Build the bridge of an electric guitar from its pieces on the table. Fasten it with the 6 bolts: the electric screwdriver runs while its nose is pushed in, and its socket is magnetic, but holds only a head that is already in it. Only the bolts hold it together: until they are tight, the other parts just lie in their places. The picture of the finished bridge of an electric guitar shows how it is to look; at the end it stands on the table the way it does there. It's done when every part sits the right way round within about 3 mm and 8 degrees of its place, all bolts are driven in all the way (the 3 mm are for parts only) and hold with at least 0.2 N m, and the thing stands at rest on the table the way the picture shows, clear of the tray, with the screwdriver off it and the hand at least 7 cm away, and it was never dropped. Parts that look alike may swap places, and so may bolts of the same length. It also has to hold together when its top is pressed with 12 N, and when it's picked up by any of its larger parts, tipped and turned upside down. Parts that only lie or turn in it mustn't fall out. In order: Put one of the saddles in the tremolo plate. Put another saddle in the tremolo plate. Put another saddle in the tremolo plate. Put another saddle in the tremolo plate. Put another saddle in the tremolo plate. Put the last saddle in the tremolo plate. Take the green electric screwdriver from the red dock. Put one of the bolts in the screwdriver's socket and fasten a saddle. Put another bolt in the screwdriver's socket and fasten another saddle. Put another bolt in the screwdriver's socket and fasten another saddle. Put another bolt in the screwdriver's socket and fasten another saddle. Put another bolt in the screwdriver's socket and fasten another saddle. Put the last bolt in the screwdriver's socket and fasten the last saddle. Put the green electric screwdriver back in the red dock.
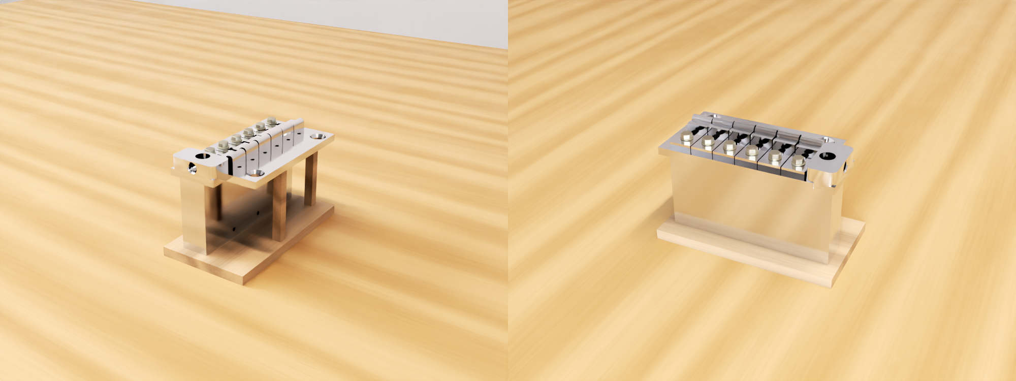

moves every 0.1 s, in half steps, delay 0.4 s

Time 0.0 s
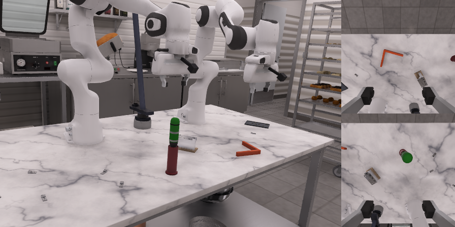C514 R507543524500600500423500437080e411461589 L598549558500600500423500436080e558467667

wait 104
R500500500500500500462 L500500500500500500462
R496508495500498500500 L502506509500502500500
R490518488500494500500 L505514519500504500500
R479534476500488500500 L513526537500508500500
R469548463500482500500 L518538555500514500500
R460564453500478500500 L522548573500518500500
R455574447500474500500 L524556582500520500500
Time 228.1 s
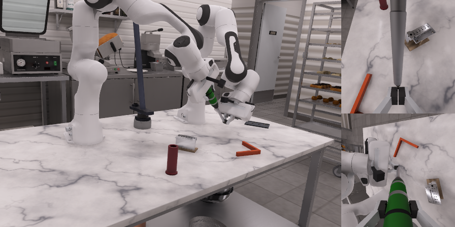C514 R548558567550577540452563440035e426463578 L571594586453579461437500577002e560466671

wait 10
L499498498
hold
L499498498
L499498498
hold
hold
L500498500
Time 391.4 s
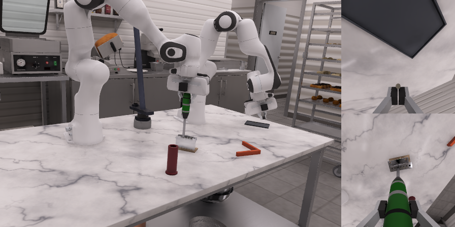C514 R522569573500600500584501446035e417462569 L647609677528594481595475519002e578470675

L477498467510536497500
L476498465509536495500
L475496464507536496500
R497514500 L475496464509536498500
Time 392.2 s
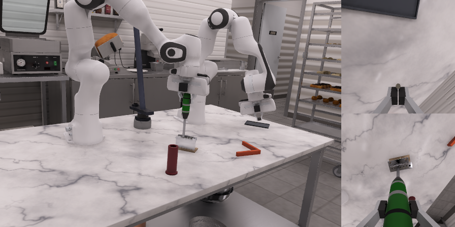C514 R522569573499600500584501446035e418462570 L637608663523595481590471466002e572468674

R497516500 L473498465505538496500
L476498465506536498500
L477498467506536498500
R498516501 L476498465505538496500
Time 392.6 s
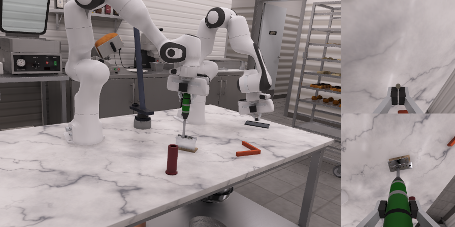C514 R522569573500600500584500446035e417462570 L631607655521596480573471438002e568467674

L475494464503538495500
L475496464505536496500
R497518500 L476496465505536496500
L476496465505538496500
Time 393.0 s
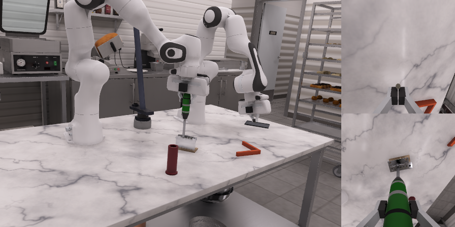C514 R522569573500600500585500447035e418462570 L626607649517596479556473421002e566467673

L475496464505538496500
R497516500 L475498464506536495500
R497512500 L475496464506536495500
R497508500 L473494462505538496500
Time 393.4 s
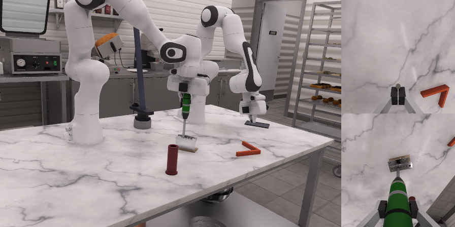C514 R522569574499600500584501446035e418462570 L621606641515596478530474408002e564466673

R497502500 L473492465505538496500
R498498501 L474492467503538495500
R498498501 L476494468502536496500
L473494468502536496500
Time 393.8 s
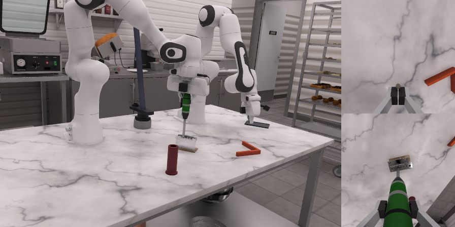C514 R522569573500600500584500446035e418462570 L615605633512597479503478402002e561465673

R499502498 L472496466502538496500
L471496469502538496500
L474496469502536496500
L473496471500536494500
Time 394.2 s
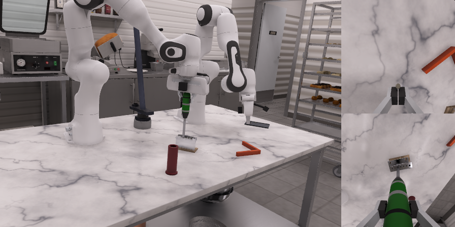C514 R522568574500600500584500446035e417462569 L610604626509597478475481405002e559465674

L471494472500538494500
L471494472500538494500
L472496474499538496500
L471496472499538496500
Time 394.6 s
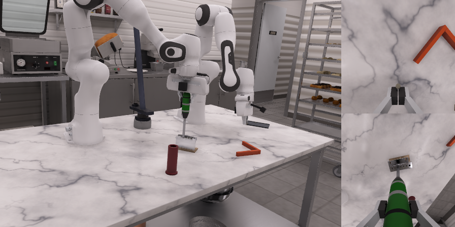C514 R522568573500600500584500446035e416462569 L604603619506597478448484416002e557465674

L471496472499536496500
L471498472499536496500
L470496470499538496500
L468494472499538496500
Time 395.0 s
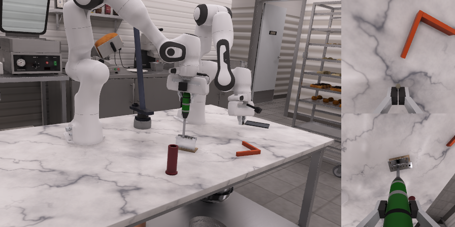C514 R522568573500600500584500446035e416462569 L598602613504597476426487435002e556464674

L470494473499536496500
L471496472499536496500
L471496472499538496500
L471496472499538496500
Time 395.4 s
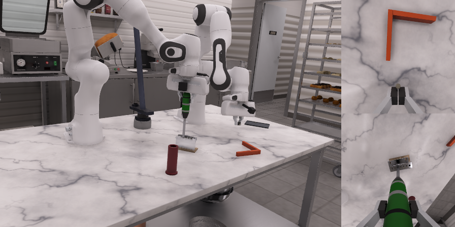C514 R522568573500600500584500446035e416462569 L591601607500597476410490458002e555465673

L471494472499536496500
L470496473499538496500
L468496472498538494500
L470498473499534496500
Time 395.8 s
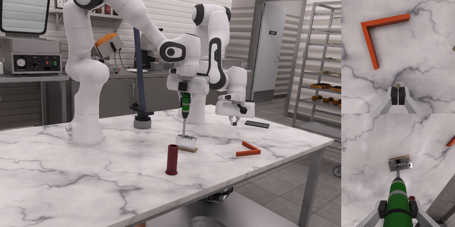C514 R522568573500600500584500446035e416462569 L585601601497597475401493485002e553465672

L474498475499532496500
L479498481499526496500
L484498484500520497500
L490498488499514498500
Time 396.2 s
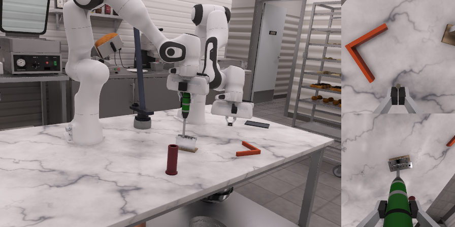C514 R522568573500600500584500446035e416462569 L579600595494597476401497514002e552465671

L494498492500510500500
L496498495500506500500
hold
L500500500
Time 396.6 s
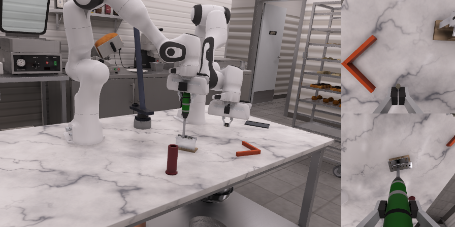C514 R522568573500600500584500446035e416462569 L575600591492597478405500531002e552465670

hold
hold
hold
hold
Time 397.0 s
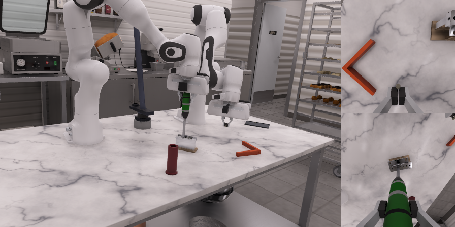C514 R522568573500600500584500446035e416462569 L574599590491597477406500535002e552465669

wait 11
R500500500
R500498500
R500496500
R500494500
R500492500
hold
R500490500
R500492500
R500492500
R501488502
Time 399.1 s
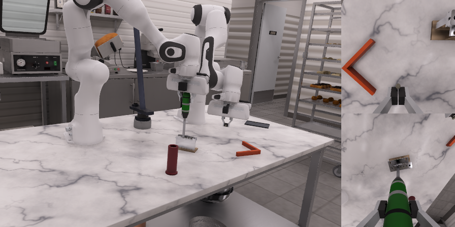C514 R522568573501600500584500446035e416462569 L574599590491597477406500535002e552465669

R502478499
R509466495504500499500
R525454489513500497500e496504483
R544454481522500492500
